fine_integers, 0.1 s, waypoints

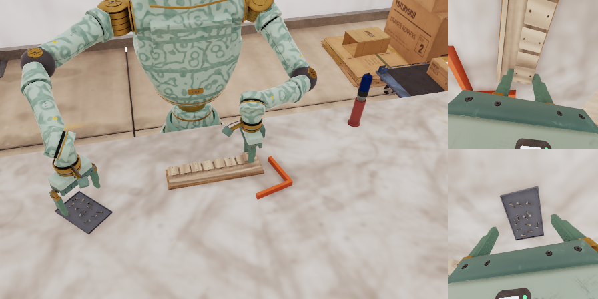R 574 -409 840, 0 0 -100, 69 -72 0, 110. L 471 126 803, -1 0 -100, -100 -1 1, 40. Base. Camera 1365 -165 1711, -71 16 -69, 22 98 0
57413,-40898,84028,-29122,-11682,45,11000,47087,12586,80305,22247,-22131,-84,4004,0,0,0

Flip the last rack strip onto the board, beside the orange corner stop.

57425,-40814,83980,-29119,-11575,71,11000,47157,13692,79757,22246,-22131,-88,2986,1,21,2
